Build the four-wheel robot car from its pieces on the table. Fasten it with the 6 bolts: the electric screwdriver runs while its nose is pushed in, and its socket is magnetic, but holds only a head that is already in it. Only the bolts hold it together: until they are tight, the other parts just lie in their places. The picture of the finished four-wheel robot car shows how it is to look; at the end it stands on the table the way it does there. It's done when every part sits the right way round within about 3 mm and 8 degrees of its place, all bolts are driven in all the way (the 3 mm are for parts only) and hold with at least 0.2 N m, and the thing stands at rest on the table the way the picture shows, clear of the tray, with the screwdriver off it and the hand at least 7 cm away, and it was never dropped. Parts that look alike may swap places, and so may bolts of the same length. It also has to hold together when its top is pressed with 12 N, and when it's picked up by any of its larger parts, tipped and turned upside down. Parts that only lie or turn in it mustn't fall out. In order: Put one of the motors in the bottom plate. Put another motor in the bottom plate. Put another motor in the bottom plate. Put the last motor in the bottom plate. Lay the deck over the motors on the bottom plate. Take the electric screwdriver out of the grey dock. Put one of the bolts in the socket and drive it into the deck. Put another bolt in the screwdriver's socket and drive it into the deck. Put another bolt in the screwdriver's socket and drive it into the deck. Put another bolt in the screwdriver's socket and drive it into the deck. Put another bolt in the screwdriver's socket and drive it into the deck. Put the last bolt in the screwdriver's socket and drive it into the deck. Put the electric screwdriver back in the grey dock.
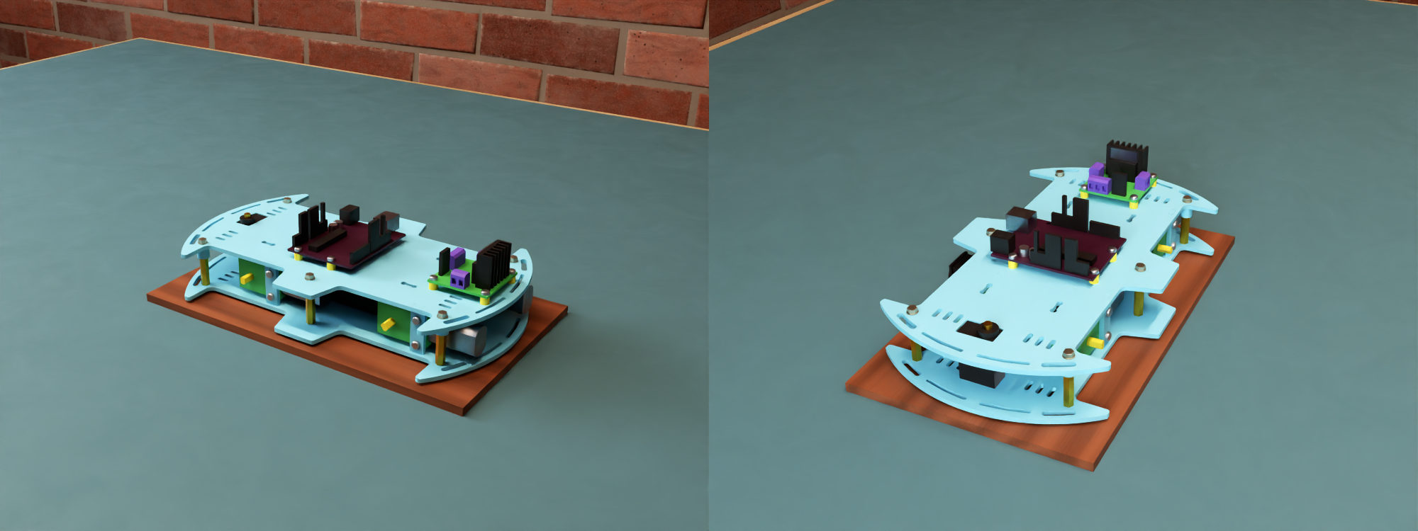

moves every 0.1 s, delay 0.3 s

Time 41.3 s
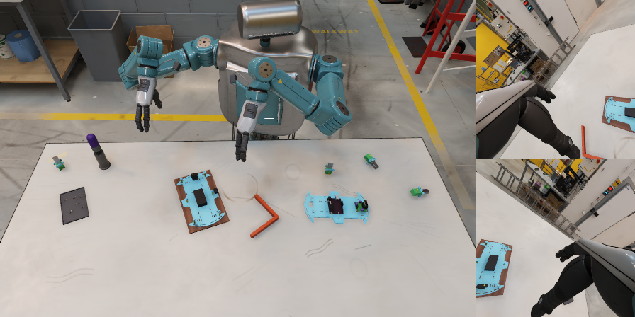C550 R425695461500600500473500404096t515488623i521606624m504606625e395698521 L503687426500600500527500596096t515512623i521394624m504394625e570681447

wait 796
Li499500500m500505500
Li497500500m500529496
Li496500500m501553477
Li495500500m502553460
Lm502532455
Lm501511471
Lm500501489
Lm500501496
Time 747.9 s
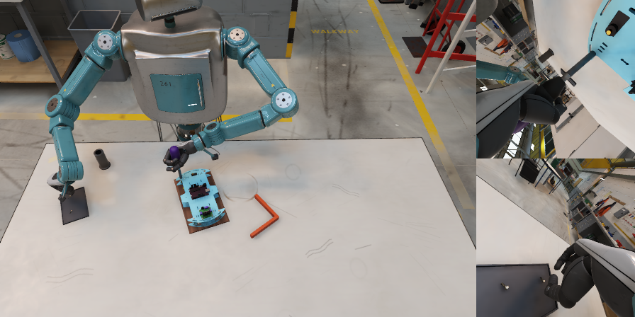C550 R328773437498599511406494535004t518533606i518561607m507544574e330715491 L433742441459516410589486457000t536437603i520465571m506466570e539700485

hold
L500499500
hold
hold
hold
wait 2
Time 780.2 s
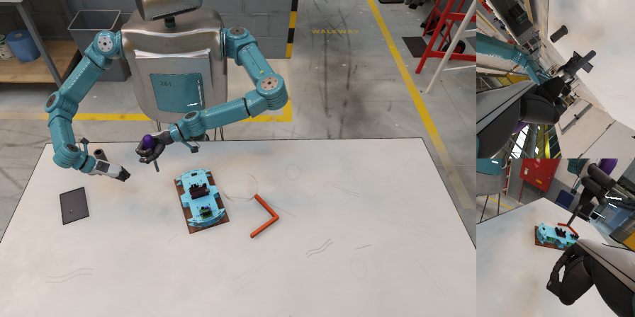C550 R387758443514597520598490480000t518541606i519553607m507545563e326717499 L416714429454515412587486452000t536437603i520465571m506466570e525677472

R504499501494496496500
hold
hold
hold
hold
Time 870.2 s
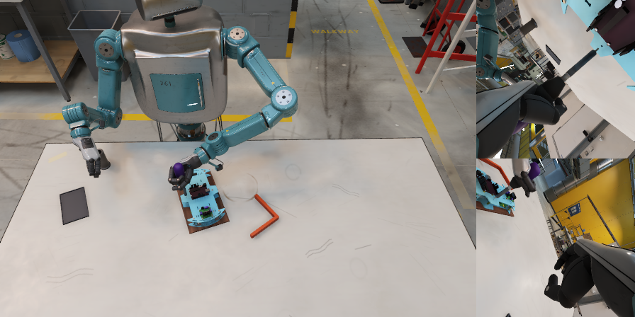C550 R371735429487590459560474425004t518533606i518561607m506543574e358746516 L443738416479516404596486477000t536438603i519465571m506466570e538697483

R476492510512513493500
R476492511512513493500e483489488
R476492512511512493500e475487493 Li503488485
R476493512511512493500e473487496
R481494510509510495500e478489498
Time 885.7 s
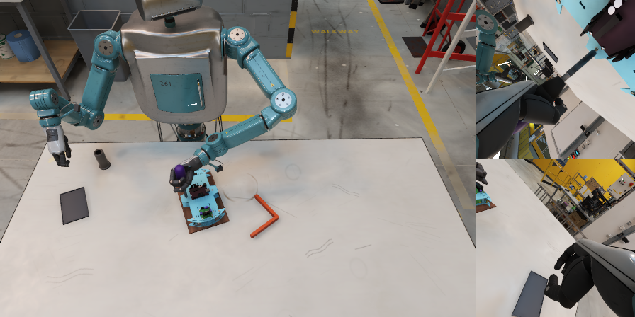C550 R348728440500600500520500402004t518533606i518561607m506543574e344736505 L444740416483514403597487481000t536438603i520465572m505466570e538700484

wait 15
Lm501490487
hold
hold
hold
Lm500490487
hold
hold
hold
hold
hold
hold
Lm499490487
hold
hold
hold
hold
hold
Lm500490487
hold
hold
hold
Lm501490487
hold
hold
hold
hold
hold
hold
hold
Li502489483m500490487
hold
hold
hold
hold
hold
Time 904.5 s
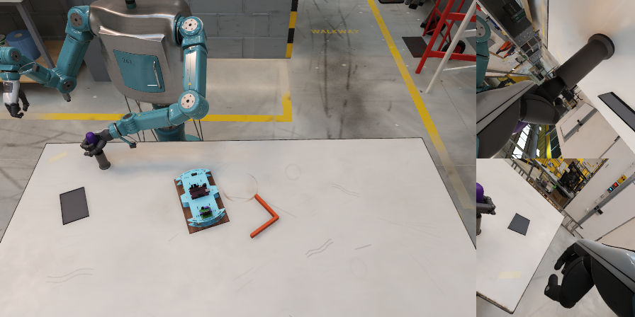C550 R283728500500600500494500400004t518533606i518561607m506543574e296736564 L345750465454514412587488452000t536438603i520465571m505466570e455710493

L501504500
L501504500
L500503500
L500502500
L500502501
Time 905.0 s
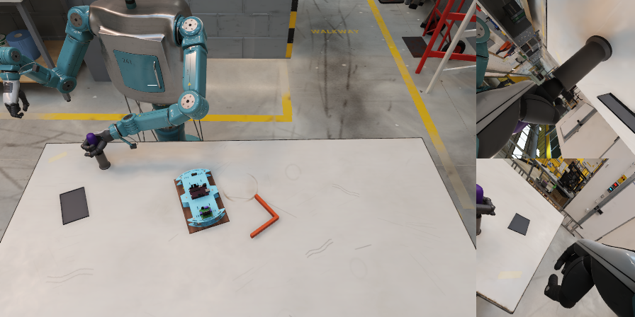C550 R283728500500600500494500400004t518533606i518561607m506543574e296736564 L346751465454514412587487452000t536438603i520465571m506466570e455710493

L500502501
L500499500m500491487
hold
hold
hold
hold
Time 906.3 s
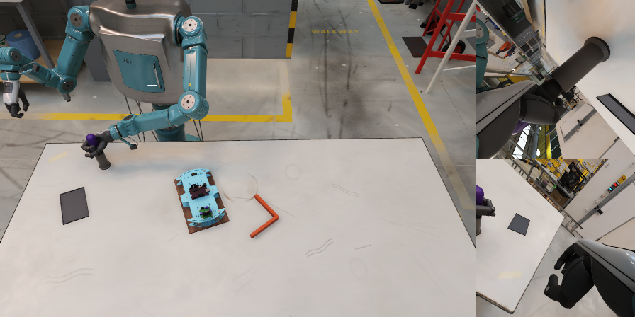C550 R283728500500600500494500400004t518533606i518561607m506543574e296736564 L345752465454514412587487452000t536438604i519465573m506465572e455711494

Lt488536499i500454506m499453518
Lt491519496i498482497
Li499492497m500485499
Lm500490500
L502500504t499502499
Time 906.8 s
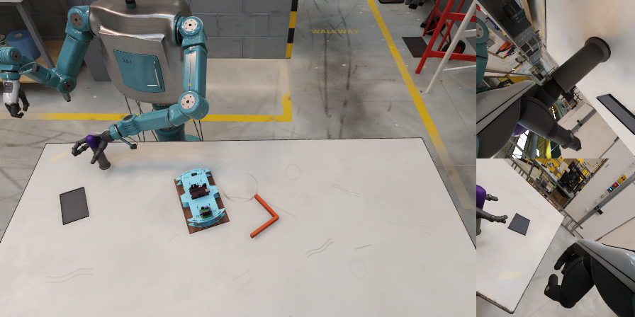C550 R283728500500600500494500400004t518533606i518561607m506543574e296736564 L345752465454514412587488452087t520505625i522401626m504405626e455711493

L507498512
L512497521
L516495529
L518494532
L517494532e512501502
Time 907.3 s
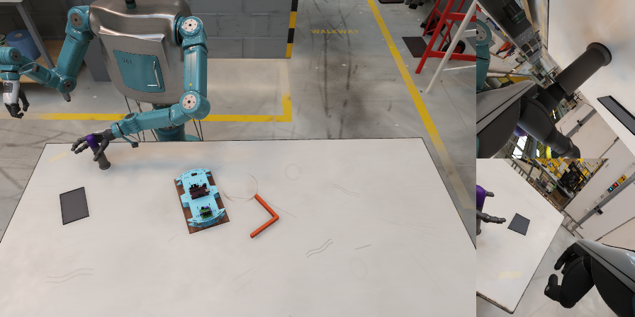C550 R283728500500600500494500400004t518533606i518561607m506543574e296736564 L347751469454514412587487452096t515512623i521398626m504394625e456711493

L515496529
L513497525
L510498518
hold
L501500502
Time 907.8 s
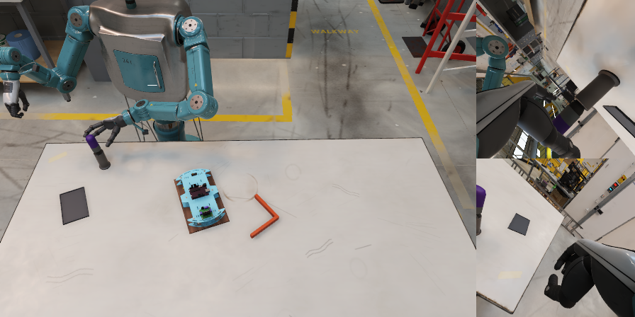C550 R283728500500600500494500400004t518533606i518561607m506543574e296736564 L356748485454514412587487452096t515512623i521398626m504394625e463711495

hold
hold
hold
hold
hold
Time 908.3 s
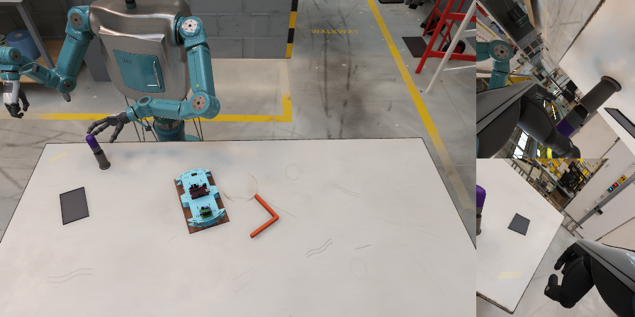C550 R283728500500600500494500400004t518533606i518561607m506543574e296736564 L357748488454514412587488452096t515512623i521398626m504394625e465713496

hold
hold
hold
hold
hold
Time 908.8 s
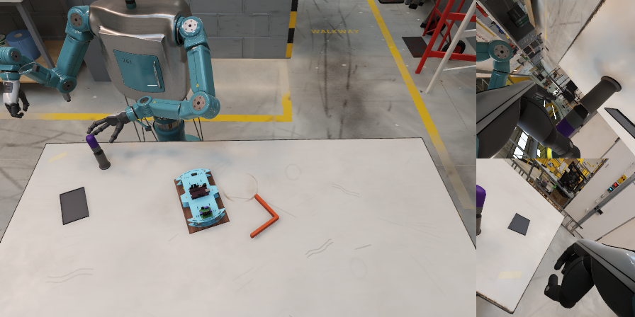C550 R283728500500600500494500400004t518533606i518561607m506543574e296736564 L357748488454514412587488452096t515512623i521398626m504394625e465713496

done
